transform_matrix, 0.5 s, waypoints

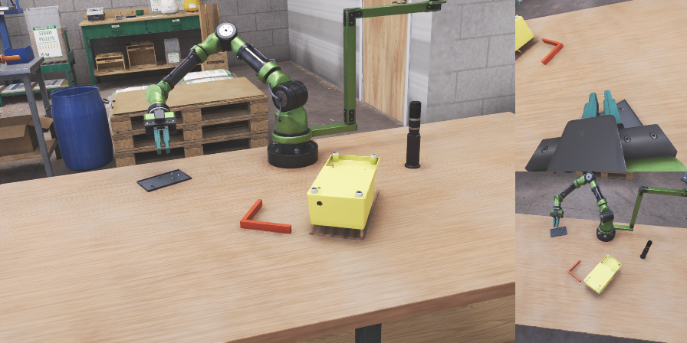R 56 -419 121, 81 -2 -58, 0 -100 4, 14. Camera 1510 -410 604, -91 17 -38, 21 97 -7
matrix: 0.583 0.002 0.813 0.056 0.033 -0.999 -0.022 -0.419 0.812 0.040 -0.582 0.121; gripper: 0.014

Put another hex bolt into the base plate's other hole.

matrix: 0.679 0.165 0.715 -0.005 0.115 -0.986 0.118 -0.386 0.725 0.002 -0.689 0.059
